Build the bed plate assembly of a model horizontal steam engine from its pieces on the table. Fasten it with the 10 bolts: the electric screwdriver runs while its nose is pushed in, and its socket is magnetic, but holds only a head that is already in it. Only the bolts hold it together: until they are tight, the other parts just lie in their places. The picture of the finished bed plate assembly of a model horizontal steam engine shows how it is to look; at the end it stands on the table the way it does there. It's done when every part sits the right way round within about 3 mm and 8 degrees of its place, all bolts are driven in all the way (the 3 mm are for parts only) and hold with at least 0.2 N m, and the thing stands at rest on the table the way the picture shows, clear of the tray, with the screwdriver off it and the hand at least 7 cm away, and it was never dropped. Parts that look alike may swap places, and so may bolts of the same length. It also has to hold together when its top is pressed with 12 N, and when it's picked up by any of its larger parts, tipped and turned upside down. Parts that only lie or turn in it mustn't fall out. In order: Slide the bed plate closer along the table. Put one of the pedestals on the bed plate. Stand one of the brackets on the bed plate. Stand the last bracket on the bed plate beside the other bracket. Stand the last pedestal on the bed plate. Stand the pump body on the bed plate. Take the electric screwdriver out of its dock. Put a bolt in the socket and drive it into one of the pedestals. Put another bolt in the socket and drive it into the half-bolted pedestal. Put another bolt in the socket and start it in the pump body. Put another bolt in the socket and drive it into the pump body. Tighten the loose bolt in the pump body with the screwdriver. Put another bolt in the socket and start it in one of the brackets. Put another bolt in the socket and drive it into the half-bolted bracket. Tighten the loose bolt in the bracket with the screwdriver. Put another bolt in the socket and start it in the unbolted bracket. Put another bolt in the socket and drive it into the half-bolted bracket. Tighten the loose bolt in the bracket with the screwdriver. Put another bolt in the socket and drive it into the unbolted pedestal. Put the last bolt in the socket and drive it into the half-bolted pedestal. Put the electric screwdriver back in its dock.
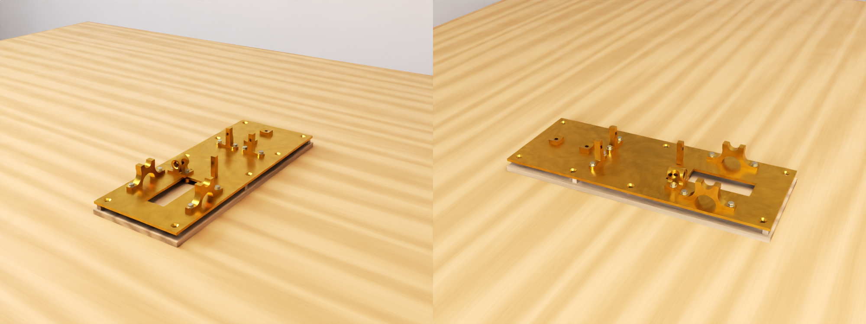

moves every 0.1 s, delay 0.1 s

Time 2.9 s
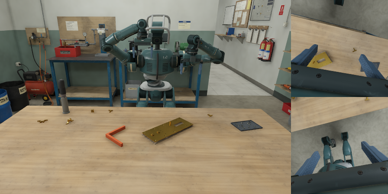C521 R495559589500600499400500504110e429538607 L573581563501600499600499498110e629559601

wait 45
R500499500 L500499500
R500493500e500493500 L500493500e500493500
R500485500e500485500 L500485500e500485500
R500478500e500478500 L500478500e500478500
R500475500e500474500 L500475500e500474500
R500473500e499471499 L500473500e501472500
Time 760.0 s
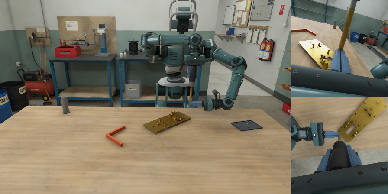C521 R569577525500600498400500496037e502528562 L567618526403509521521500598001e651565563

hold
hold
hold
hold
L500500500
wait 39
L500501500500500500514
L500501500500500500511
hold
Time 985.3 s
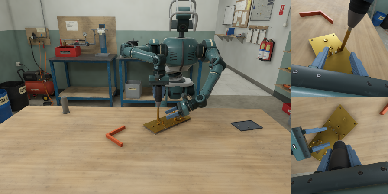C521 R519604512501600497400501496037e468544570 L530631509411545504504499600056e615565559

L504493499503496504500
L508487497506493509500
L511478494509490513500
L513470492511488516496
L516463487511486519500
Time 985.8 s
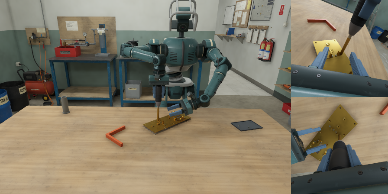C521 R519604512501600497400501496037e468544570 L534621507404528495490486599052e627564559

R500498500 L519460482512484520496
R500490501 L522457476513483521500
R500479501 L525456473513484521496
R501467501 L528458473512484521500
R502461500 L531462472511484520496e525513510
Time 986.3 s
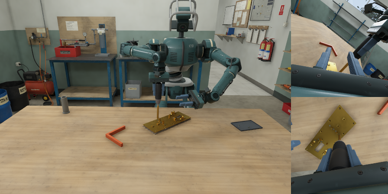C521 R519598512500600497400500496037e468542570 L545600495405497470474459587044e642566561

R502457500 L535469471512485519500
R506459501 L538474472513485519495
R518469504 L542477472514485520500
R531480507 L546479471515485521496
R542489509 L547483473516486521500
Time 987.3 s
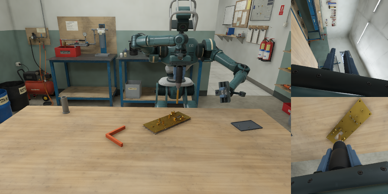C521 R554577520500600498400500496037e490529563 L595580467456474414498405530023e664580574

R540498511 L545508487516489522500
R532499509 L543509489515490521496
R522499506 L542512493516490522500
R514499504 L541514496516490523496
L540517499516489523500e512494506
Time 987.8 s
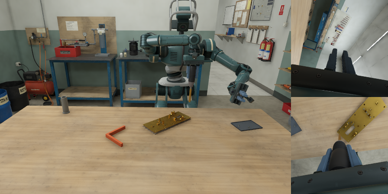C521 R569577524500600498400500496037e501529561 L617584462480488403532405505011e668580578

R501499501 L539519501515488523497
L536521504515488523500
L534525507516487522500
L534528510517487522500e511492507
L532530513518486522500
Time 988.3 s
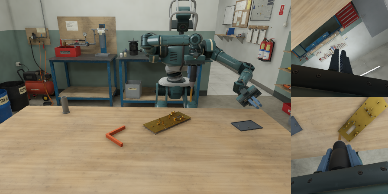C521 R570577525501600497400500496037e502529561 L639598465504517402573432491006e676577582

L527530516518487520500
L519529518518488519500
L514529519519488519500
L508528520520488520500
L506526522521488518500
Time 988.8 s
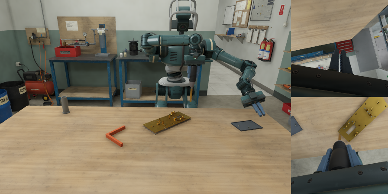C521 R570577525500600497400500496037e502529561 L649612473513550414593463493006e679575585

L504524525523489516500
L502522529524489514500e501491498
L501518532524490513500
L501516537525491512500
L501516535524493511500
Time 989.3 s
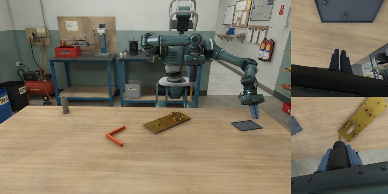C521 R569577525500600497400500496037e502529561 L651625491508587451600494505006e681571585

L502524523516495507500
L503531511508497503500
L502527503
L500517500499501500500
L499507499
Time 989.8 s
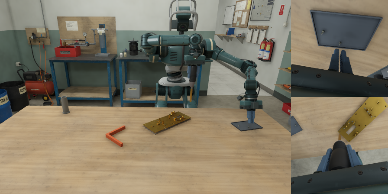C521 R569577525500600498400500496037e502529561 L652638497504594465600500509006e679575585

L500502500
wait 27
L500500500
L500504498500502499500
L499509496500504499500
L499511496500505500500
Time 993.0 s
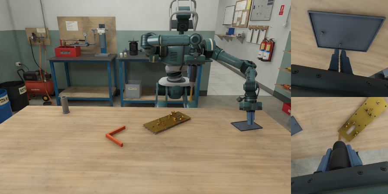C521 R570577525500600497400500496037e502529561 L652639497504593464600499507006e679576585

L499510498500504500500
L500508499
L501506501501501500500
L501503503503500500500
L500501504505500500500
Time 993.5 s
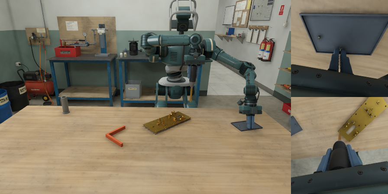C521 R570577525500600497400500496037e502529561 L652644496502594465600499502006e677578584

L499500505508500500500
L499500505510500500500
L500500503512500500500
L500501502514500500500
L500501502514500500500
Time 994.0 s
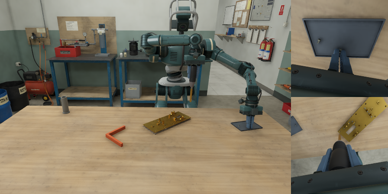C521 R570577525500600497400500496037e502529561 L652645498502599483600499502006e670577577

L500501502513500500500
L500500501508500500500
hold
hold
L500500500500500500497
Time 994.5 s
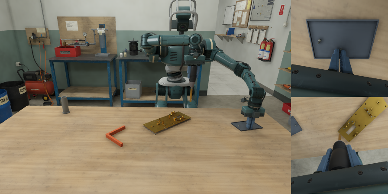C521 R570577525500600497400500496037e502529561 L651645499501600499600499501006e663576572

hold
hold
hold
hold
L500500500500500500497
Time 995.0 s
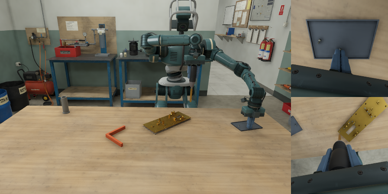C521 R570577525500600497400500496037e502529561 L651645499501600499600499501002e663576572

hold
hold
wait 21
L500495501
L500486501500499500500
L496476502501495500500e508488500
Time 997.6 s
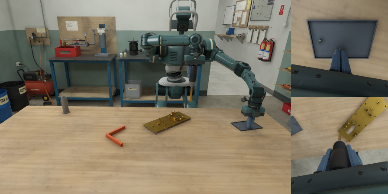C521 R570577525500600498400500496037e502529561 L651642499501600499600499502002e664575572

Re501497501 L487468504502488500500
L477463507503480500500
L468464509504474501500
L463471510505470502500
L461479511505469503500
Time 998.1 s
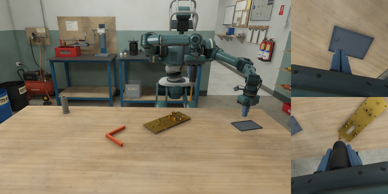C521 R570577525500600497400500496037e502528562 L638625503500600505591498541002e665568571

L460485512505469503500
L460491513505469503500
L460494514504469504500
L460496515503469505500
L460498515504470508500e501508503
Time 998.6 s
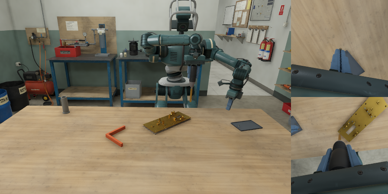C521 R569577525500600498400500496037e502528562 L616619510489599509553499585002e662571570

L460500513506473513500
L461503513508480519500
L465503513509489526500
L469501512508495530500
L471501510507498531500
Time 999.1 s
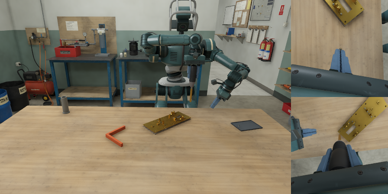C521 R569577525500600497400500496037e502528562 L596620517448584515525498597002e663581574

L470501509507499531500
L470500508508498531500
L471500508507498530500
L471502508506498530500
L472503508506498527500
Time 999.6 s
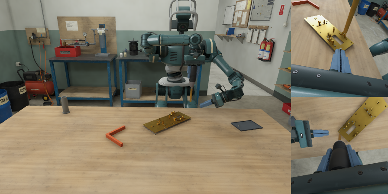C521 R570577525500600497400500496037e502528562 L579621522411539521523499597002e657598581

L474502508505499521500e482520507
L477500507503499514500
L481499506
L487499504500500501500
L494499502
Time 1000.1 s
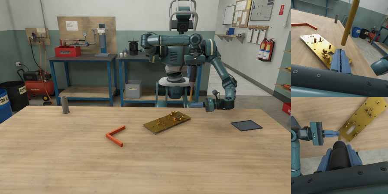C521 R570577525500600497400500496037e502528562 L568621525404517521521499598002e650605583

L499499501
hold
hold
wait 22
L500499500
L501497501
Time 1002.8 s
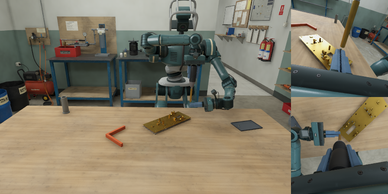C521 R570577525500600497400500496037e502528562 L568621525404517521522499598002e650605583

L502495502
L502494501500500501500
L502494500
L501494499
L501493499
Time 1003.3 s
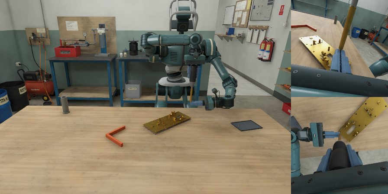C521 R570577525501600497400501496037e502528562 L569619526404517521522499598002e651604584

L500493500500500503500
L499494501501500506500
L499495501502500508500
L499496500502500510500
L499498500501500510500
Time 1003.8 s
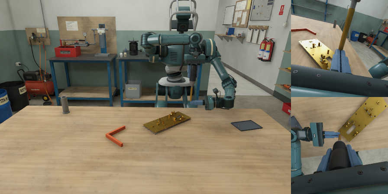C521 R570576525501600497400501496037e502528562 L568617526403507522522499598002e649606585

L499498500501500509500
hold
L500498500500500501500
L500498500499500497500
L500499500499500495500
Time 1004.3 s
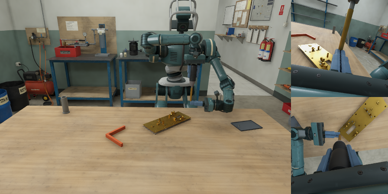C521 R570576525501600497400501496037e502528562 L568617526402503522522500598002e647607585

L501500500500500495500
L500501501500500497500
L500502501
L499502500500500500500
hold
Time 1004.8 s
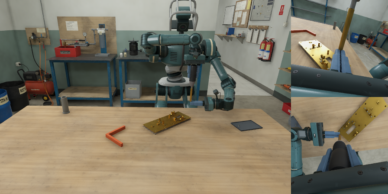C521 R570577525501600498400500496037e502528562 L568618526403508522522500598002e649606585

hold
hold
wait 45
L500500501500500500514
L500500501500500500510
L500500500
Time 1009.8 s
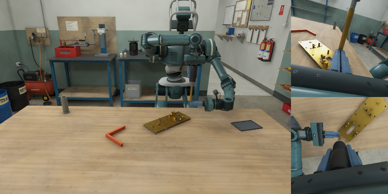C521 R569577525500600498400500496037e502528562 L568618526403508522522500598007e649606585

hold
R500498500 L500500500500500500513
R497492500 L494503502499500496500
R494484500 L486508503498500492532
R482486502 L476514505497500488500
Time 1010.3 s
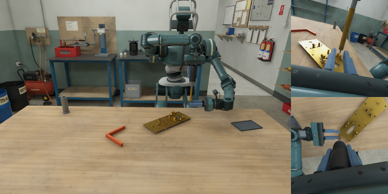C521 R569575525500600498400500496037e501527562 L566619526403512522522500598029e648606584

R468494505 L468518507497500484523
R456499508 L467518506497500483500
R452500511 L471517505496500484500e492491489
R457502510 L479514504497500488500
R464504508 L486510503498500492500
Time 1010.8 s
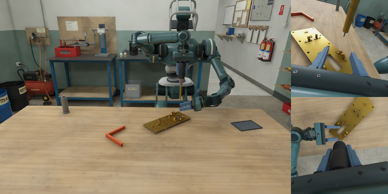C521 R548573528501600497400501496037e480528568 L550628529411540520522500598056e644603579

R478510505 L493506501499499496500
R491516502
R498519500e497505500
R500518500
R500517500 L500500501
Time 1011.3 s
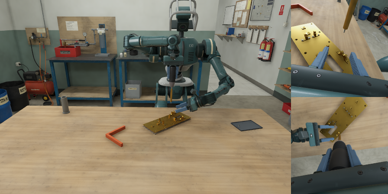C521 R540582530500600497400500496037e474531569 L548630529413545519521499598056e643603579

R500519501
R500519501 L500500500
R501518501
R500517501
R500516501
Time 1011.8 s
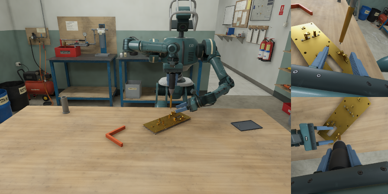C521 R540591530500600497400500496037e473536569 L548630530413545519521499598056e643603579

R500515501
R500513501
R500507501
hold
R500499500
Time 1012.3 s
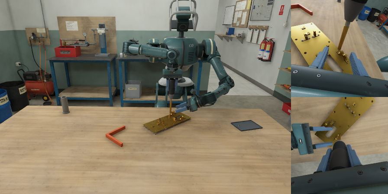C521 R540599531500600497400500496037e473539568 L548630530413545519521499598056e643603579

hold
hold
hold
hold
hold
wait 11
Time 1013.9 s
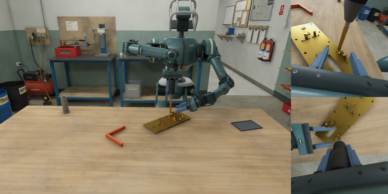C521 R540599531500600497400500496037e473539568 L548630530413545519521499598056e643603579

hold
hold
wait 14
R499499499
R499500498
R499502499
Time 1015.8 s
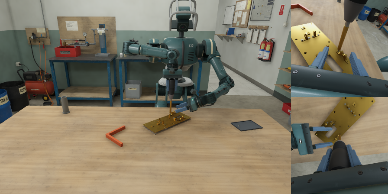C521 R540599530500600497400500496037e473540568 L548630530413545519521499598056e643603579

R500502500
R500502501
R500502500
hold
R500500499
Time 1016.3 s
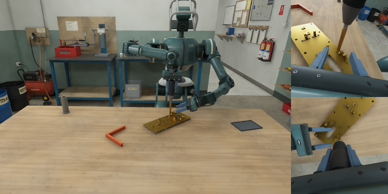C521 R540601530500600497400500496037e473540568 L548630530413545519521499598056e643603579

hold
hold
R499499500499500501500
hold
hold
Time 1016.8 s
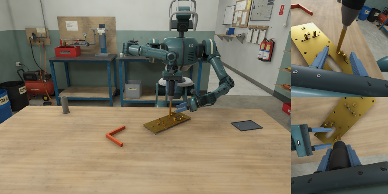C521 R540602530500600497400500496037e473541568 L548630530413545519521499598056e643603579

hold
hold
hold
hold
hold
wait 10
